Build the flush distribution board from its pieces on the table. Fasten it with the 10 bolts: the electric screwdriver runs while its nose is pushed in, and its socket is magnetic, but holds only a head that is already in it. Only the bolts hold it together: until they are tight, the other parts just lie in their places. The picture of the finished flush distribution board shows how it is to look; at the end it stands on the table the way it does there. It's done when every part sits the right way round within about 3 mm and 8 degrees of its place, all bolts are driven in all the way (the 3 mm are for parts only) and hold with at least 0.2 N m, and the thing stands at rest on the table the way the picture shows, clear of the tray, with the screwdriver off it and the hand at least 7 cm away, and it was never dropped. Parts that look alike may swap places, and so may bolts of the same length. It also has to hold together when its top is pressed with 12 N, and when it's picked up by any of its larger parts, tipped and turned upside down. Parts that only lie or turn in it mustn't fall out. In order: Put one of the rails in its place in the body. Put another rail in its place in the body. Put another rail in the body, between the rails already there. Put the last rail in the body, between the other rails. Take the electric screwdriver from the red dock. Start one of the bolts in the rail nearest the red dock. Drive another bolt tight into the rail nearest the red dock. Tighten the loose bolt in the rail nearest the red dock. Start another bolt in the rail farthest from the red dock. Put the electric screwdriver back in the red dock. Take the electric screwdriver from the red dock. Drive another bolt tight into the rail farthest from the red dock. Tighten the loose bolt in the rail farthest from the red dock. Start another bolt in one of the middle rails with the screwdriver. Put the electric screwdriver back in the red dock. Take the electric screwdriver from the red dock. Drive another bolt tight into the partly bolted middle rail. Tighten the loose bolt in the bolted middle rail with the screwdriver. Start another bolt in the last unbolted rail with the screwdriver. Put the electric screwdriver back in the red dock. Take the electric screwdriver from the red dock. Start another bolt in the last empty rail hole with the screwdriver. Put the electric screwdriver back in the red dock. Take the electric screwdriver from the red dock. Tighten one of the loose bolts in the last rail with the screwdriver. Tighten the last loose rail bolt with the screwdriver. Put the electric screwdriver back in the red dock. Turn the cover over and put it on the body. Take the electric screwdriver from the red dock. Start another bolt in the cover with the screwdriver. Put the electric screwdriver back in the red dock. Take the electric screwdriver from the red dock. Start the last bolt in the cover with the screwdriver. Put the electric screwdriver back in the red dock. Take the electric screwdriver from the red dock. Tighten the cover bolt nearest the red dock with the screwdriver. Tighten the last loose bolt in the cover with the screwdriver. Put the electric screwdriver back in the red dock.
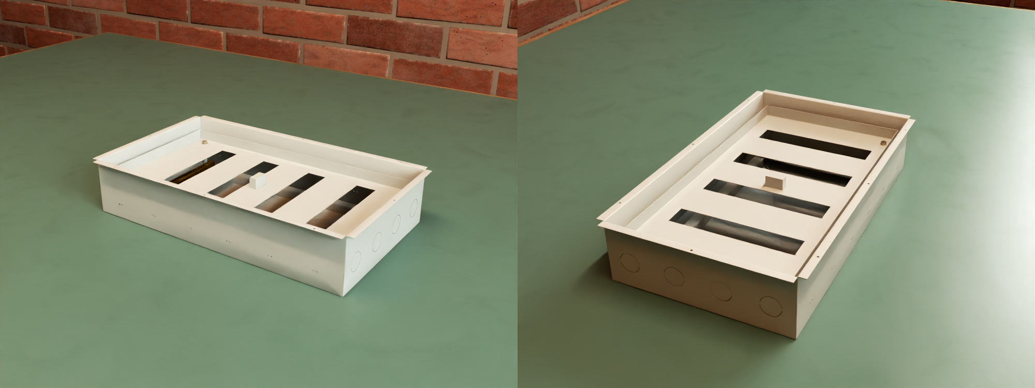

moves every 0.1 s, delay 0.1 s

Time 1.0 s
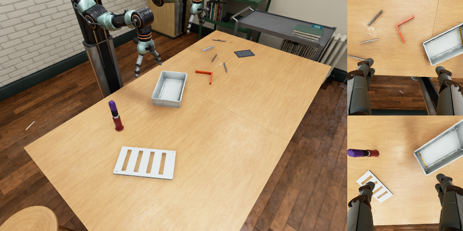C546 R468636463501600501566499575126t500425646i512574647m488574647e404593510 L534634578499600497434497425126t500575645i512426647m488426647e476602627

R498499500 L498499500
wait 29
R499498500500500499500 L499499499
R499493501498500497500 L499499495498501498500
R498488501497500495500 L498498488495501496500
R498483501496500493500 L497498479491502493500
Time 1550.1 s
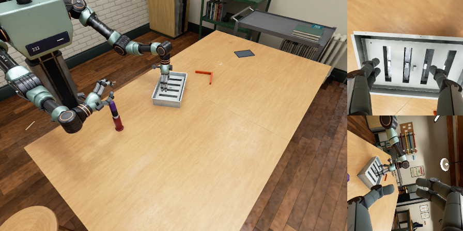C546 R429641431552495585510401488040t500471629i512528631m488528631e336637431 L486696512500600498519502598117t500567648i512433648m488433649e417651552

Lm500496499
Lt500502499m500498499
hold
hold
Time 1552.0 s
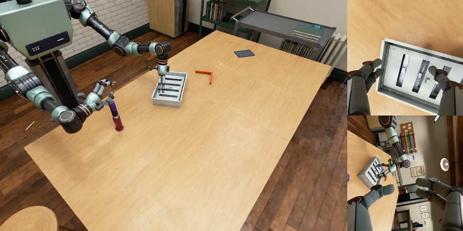C546 R429641431552495585510401488040t500471629i512528631m488528631e336637431 L478693500490597480496519598096t500559646i512445647m488445646e416652552

L471498462483482516500t500493500i500511500m500512500
L469500462483482518500t500493500i500511500m500505500
L469501464483484518500t500492500i500505500m500505500
L469502466484485519500t500491500i500504500m500503500
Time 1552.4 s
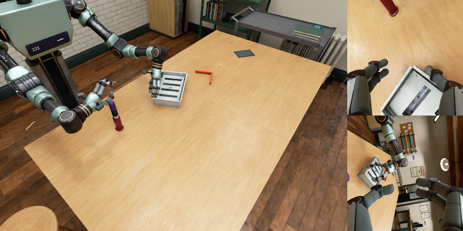C546 R429641431552495585510401488040t500471629i512528631m488528631e336636431 L465693483476585453463537585077t500551646i512457647m488457647e412656553

L468502467484485520500t500491500m500503500
L468501468484485521500t500497500i500506500m500505500
L468500471484486521500t500489499i500512499m500512499
L468499474485487522500t500483498i500515498m500516498
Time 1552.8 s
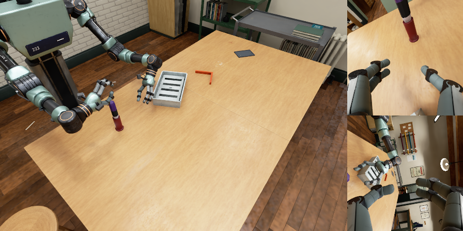C546 R429641431552495585510401488040t500471629i512528631m488528631e336636431 L451693467466562429434538564064t500543646i512462647m488461647e405663554

L467497477485487523500t500499500i500496500m500497500
L467494481486488523500
L466492484486489523500
L469491487487491522500
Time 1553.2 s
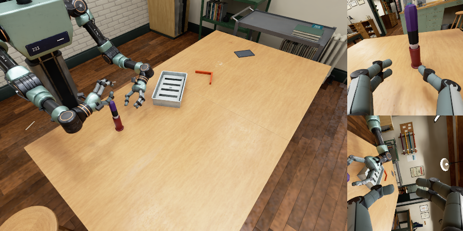C546 R429641431552495585510401488040t500471629i512528631m488528631e336636431 L437691457465532412412522543059t500538646i512463647m488463646e394670556

L472491491488492520500t500502500
L478491494490494516500
L485493497493496511500
L492495499496498506500
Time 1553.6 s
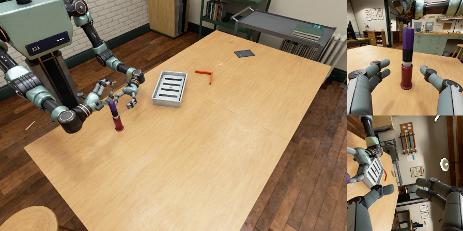C546 R429641431552495585510401488040t500471629i512528631m488528631e336636431 L426687453470508405405503531064t500541646i512460647m488460646e382675558

L496497500
hold
hold
hold
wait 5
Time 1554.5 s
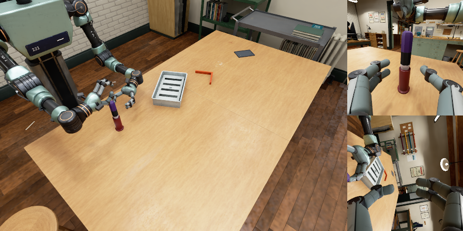C546 R429641431552495585510401488040t500471629i512528631m488528631e336636431 L425686453470505405404500530064t500541646i512460647m488460646e379676559

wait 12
L499499500
hold
hold
hold
hold
L498499498
L497499495
L496500489500501499500
L494500483
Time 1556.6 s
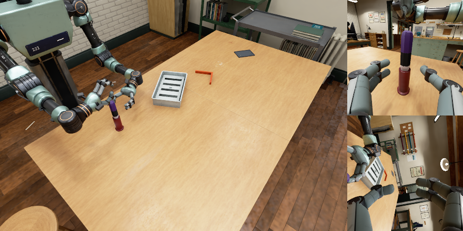C546 R429641431552495585510401488040t500471629i512528631m488528631e336636431 L424686451470505405405500530064t500541646i512460647m488460646e379676558

L492500479
L492501477
L493500481500500499500
L494500486
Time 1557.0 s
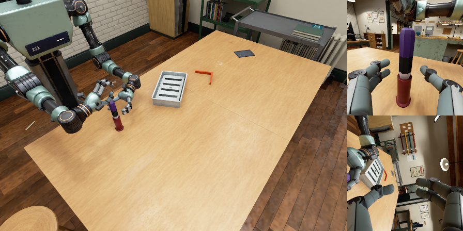C546 R429641431552495585510401488040t500471629i512528631m488528631e336636431 L421687442469505405405501531064t500541646i512460647m488460646e378675550

L496499492
L498499497
L499499499
hold
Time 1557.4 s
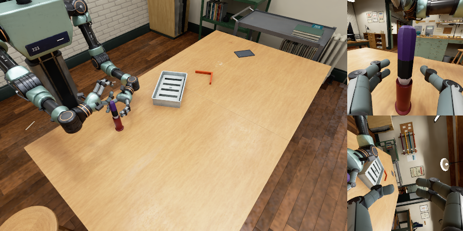C546 R429641431552495585510401488040t500471629i512528631m488528631e336636431 L420687438470506405405502531064t500541646i512460647m488460646e377674546

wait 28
L500499501
Lt500497500i500502500m500502500
Lt500495500i500505500m500505500
Lt500495500
Lt500495500i500505500m500505500
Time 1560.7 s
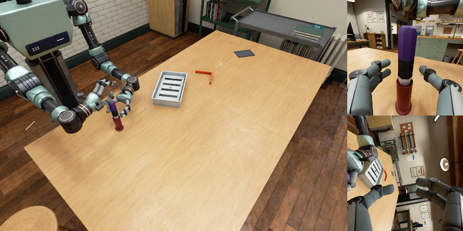C546 R429641431552495585510401488040t500471629i512528631m488528631e336636431 L421687438470506405405502531058t500538646i512462647m488463646e377674546

Lt500495500i500505500m500505500
Lt500495500i500505500m500505500
Lt500495500i500505500m500505500
Lt500495500i500505500m500505500
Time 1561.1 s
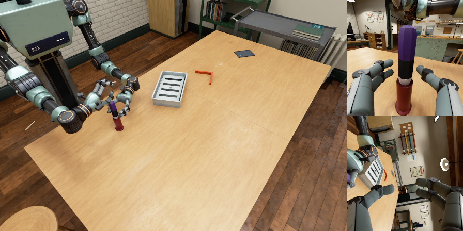C546 R429641431552495585510401488040t500471629i512528631m488528631e336636431 L421687438470506405405502531047t500532646i512468647m488468647e378674546

L499499501t500495500i500505500m500505500
Lt500494500i500505500m500505500
Lt500494500i500505500m500505500
Lt500494500i500505500m500505500
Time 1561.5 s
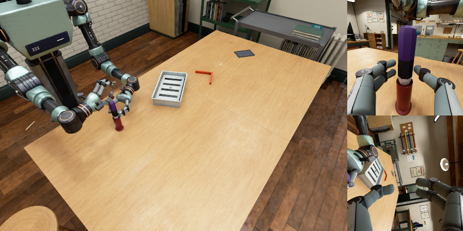C546 R429641431552495585510401488040t500471629i512528631m488528631e336636431 L421687438470506405405502531035t500526646i512473647m488474646e377674546

Lt500494500i500505500m500505500
Lt500499500i500505500m500505500
Li500502500m500505500
Lt500492497i500505498m500504498
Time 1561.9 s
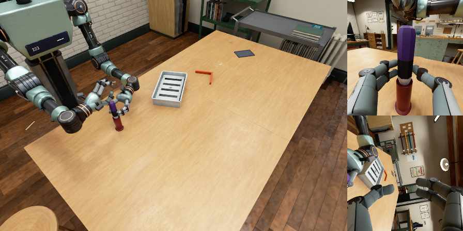C546 R429641431552495585510401488040t500471629i512528631m488528631e336636431 L420687439470506405405502531028t500523646i512478647m488478647e377674546

Lt500482493i500511496m500510496
Lt500474489i500517494m500516494
Lt500475489i500517494m500517494
L500499501
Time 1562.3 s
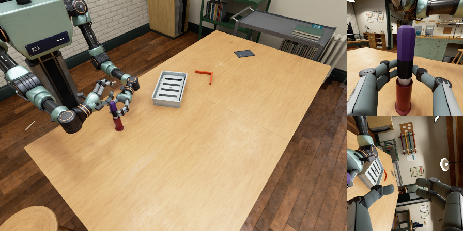C546 R429641431552495585510401488040t500471629i512528631m488528631e336636431 L420687438469506405405502531024t500521645i512479646m488479646e377674546

Li500518494
Lt500477490
hold
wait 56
R496499499500501500500
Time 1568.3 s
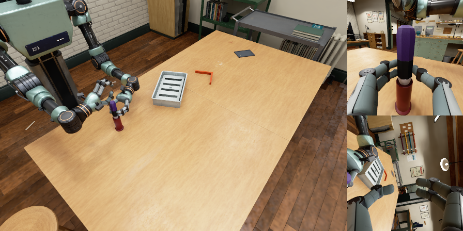C546 R429641431552495585510401488040t500471629i512528631m488528631e336636431 L420687438470506405405501531024t500521645i512479646m488479646e378674546

R491499496500503500500
R483499492500506500500
R476499488500509500500
R470499484500511500500
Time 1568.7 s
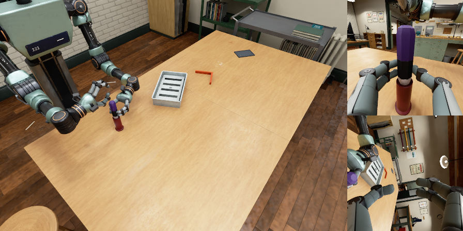C546 R424641428557495582509401488040t500471629i512528631m488528631e331644432 L420687438469505405405501531024t500521645i512479646m488479646e378674546

R466499482500512499500
R465499480501513499500
R465499480501513500500 L500498501
R465499480500514500500 L500495501
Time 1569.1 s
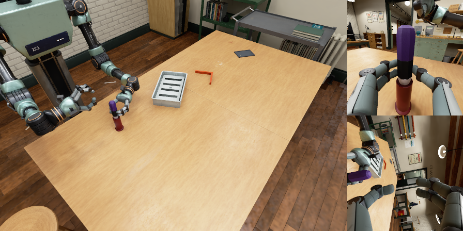C546 R410641419572495569507401486040t500471629i512528631m488528631e314658433 L420687438469506405405501531024t500521645i512479646m488479646e378674546

R466499480500513499500 L500492501
R468498482500512499500 L500486502499500500500
R472498486500511499500 L499481502
R480499491501508499500 L499475501i500518493
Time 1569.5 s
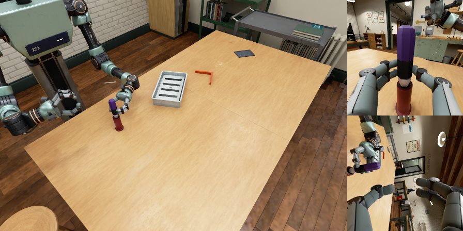C546 R396640410584496554504401486040t500471629i512528631m488528631e293665431 L421683439469505405405501531024t500520645i512479646m488479646e378674546

R487500494501505500500 L499470501
R494499497500502500500 L500466501
L501463501
L500464501t500477491
